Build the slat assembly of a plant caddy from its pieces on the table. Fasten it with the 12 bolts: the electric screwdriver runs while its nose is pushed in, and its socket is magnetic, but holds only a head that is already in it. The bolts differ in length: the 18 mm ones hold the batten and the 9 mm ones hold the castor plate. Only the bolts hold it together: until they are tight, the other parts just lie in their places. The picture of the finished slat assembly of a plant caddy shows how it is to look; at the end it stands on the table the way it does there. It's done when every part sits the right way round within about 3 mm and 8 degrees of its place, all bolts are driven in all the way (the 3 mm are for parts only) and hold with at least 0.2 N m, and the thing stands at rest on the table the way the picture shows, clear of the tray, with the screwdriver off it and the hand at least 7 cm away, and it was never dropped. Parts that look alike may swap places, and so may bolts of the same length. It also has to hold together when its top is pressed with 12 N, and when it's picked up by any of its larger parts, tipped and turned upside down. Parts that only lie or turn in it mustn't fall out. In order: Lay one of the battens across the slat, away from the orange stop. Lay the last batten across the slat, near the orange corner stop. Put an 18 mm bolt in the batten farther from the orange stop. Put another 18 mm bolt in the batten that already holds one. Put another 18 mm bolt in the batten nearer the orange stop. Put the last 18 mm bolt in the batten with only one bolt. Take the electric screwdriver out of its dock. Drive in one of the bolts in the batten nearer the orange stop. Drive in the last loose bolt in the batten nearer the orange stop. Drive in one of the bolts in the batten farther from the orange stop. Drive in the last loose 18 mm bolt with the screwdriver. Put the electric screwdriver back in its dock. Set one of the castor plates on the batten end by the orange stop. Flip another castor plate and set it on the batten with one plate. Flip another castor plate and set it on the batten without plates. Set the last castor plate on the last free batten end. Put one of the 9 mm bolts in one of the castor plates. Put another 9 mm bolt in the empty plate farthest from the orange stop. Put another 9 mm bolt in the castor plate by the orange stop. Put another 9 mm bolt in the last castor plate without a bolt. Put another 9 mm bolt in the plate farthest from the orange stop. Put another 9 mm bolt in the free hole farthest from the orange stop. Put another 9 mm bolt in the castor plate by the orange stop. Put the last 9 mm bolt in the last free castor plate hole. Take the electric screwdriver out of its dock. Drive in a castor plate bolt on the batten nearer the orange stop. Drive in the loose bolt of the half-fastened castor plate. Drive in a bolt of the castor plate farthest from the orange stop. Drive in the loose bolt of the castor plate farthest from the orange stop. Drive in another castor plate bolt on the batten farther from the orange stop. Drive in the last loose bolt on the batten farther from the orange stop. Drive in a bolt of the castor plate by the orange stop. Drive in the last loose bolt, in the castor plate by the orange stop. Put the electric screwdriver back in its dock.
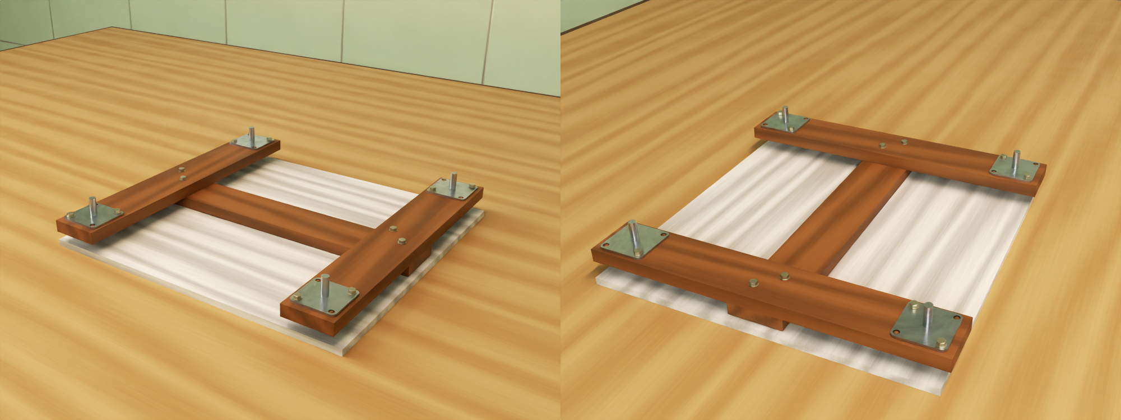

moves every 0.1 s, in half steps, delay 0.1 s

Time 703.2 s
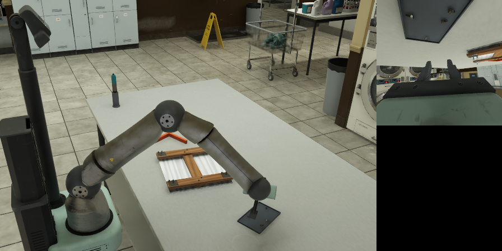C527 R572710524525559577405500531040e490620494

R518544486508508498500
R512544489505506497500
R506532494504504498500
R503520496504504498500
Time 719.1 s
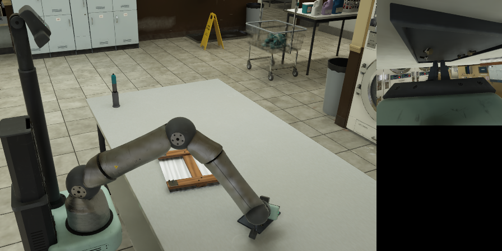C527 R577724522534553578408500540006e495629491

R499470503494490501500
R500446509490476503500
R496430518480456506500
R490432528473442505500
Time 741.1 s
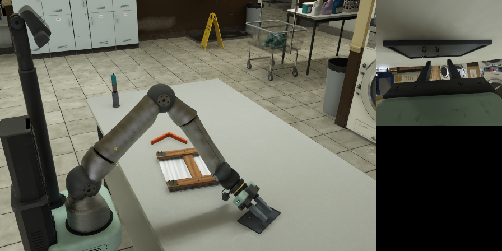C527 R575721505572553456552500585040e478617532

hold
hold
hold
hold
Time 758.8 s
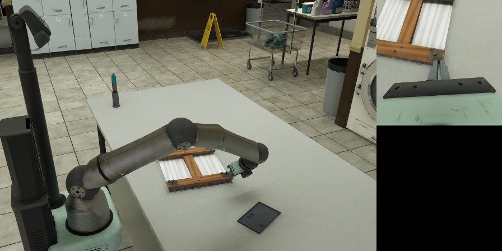C527 R547717564468579552586501551006e496630492

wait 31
R499502503496500502500
R498506505493498504500
R497508504
R498506501498498501500
R500504500
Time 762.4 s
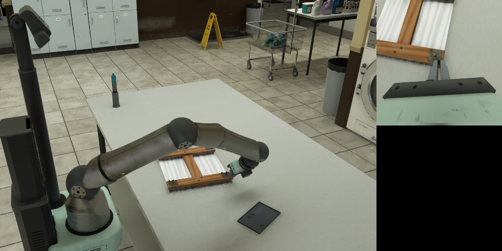C527 R547718565466580550586504552006e497631494

R501504502
R500504500
hold
hold
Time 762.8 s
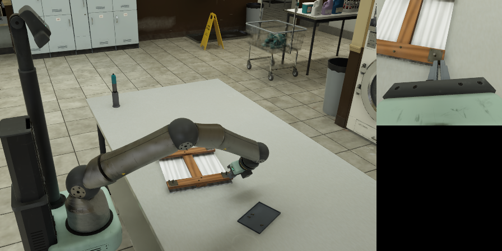C527 R547719565466580549585504552006e497631494

R501504497
hold
R501502497
hold
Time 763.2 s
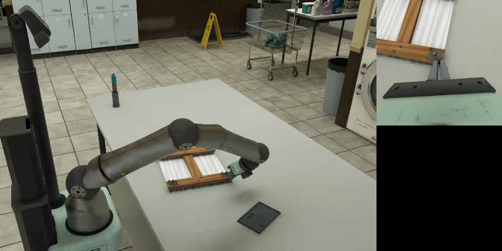C527 R547719565466580549585504552006e497631494

R502500499
R502502499
hold
R501502497
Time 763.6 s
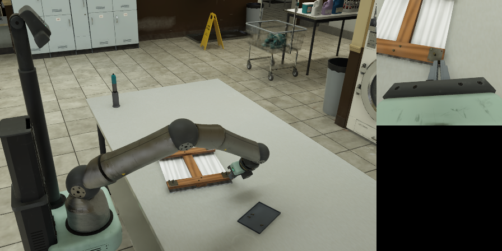C527 R547719564466580549585504552006e497632494

hold
R502502499492500498500
R500502500484500491500
R500502500479502486500
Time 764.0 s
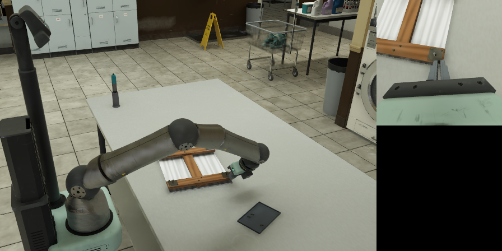C527 R547720564467582546585505552006e496629497

R499500503477500487500
R499502503477500487500
R499502503477500487500
R498504501484500491500
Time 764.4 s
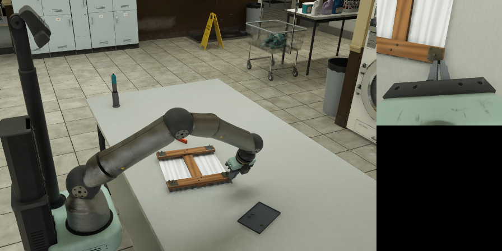C527 R547720565476591533586504551006e493625503

R498506501491500496500
R500504500
hold
hold
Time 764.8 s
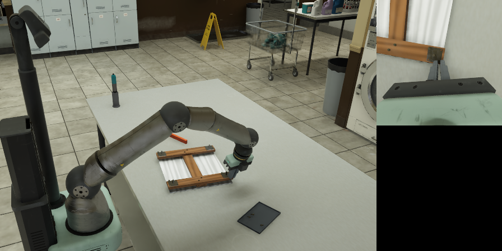C527 R547720565480595526586505550006e491622507

hold
hold
hold
Re507506483
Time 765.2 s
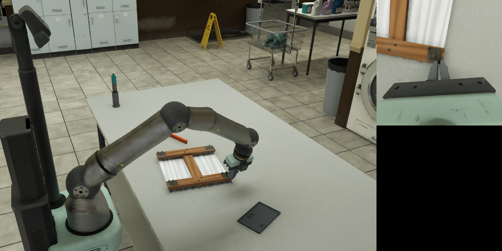C527 R547720565480594526586505550006e491623507

hold
hold
hold
hold
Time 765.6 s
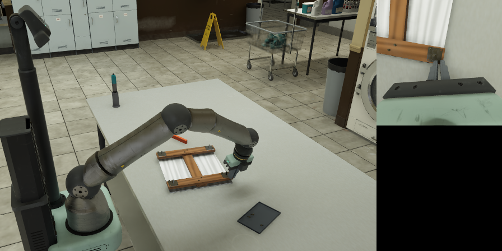C527 R547720565480595526586505550006e492623505

hold
hold
hold
hold
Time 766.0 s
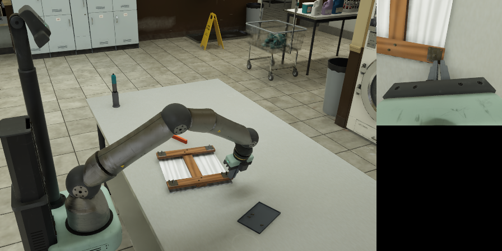C527 R547720565480595526586505550006e492623505

hold
hold
hold
hold
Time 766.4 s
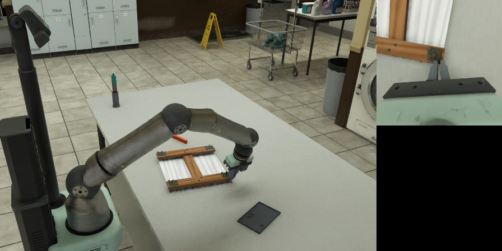C527 R547720565480595526586505550006e492623505

hold
hold
hold
hold
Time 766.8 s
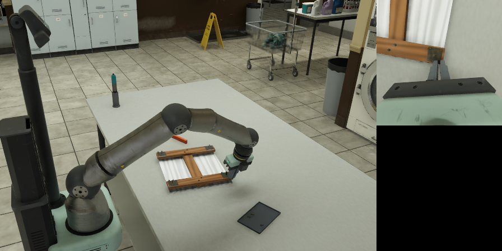C527 R547720565480595526586505550006e492623505

hold
hold
hold
hold
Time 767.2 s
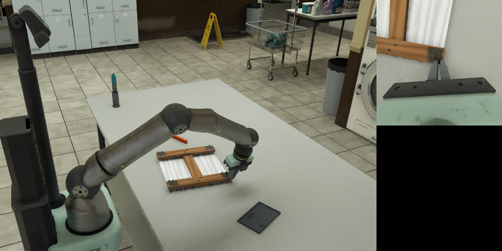C527 R547720565480595526586505550006e492623505

hold
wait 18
R500504500500500500515
R500504500500500500505
hold
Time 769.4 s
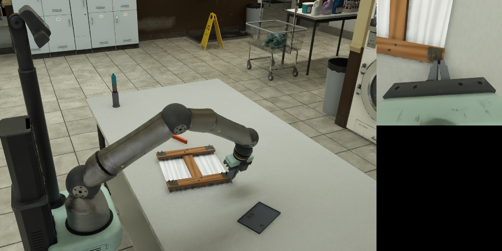C527 R547720565480595526586505550018e492623505

hold
R501490497498496496500
R503466494494490492500
R509450479487478484504
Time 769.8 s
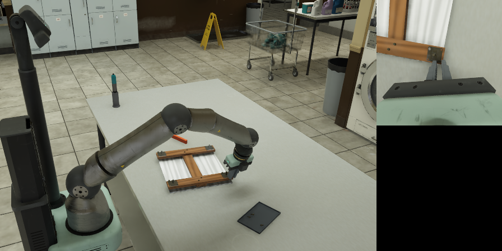C527 R547718564481595524585504552011e490621505

R519450451475462475500
R527464427469452467505
R533482412469448462500
R537494403470446461505
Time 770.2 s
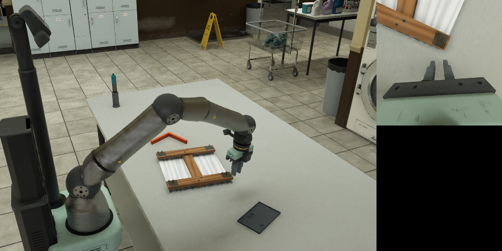C527 R551709555494600505570500572020e484614506

R535498404474448459500
R535496404478448455505
R534494405484448452500
R530496412487452455505
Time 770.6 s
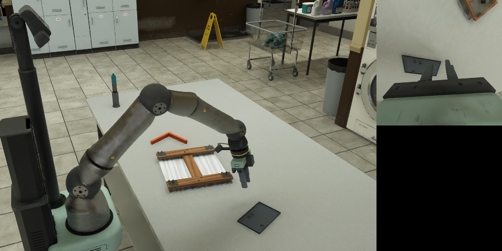C527 R559708533528595490535500594030e475605502

R524496426493458461500
R520496435498464467500
R515502442499470473504
R509508461501478481500
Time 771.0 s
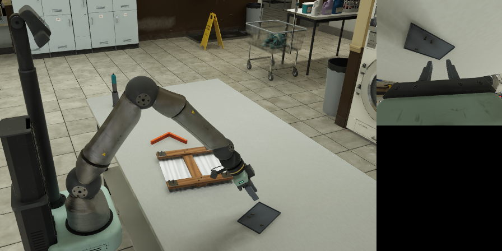C527 R565707514560580500499500600039e466598502

R507504476501484486500
R507498476501488486500
R508500473502488487500
R508504473502488487500
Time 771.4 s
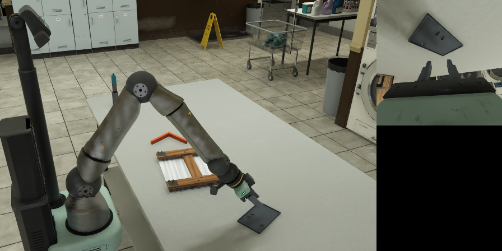C527 R566708508568573510486500599039e466600513

R508514468501486486504
R508526468502482483500
R506536469503484485497
R505544475502488487500
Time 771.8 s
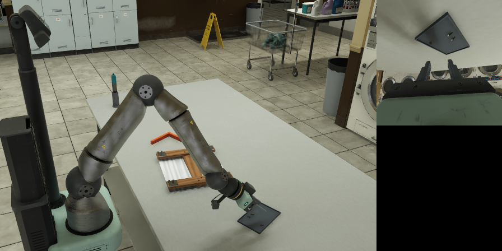C527 R568713501574565519474500597043e474606514

R501540486502492492500
R502530492502494495500
R501518497e517518507
hold
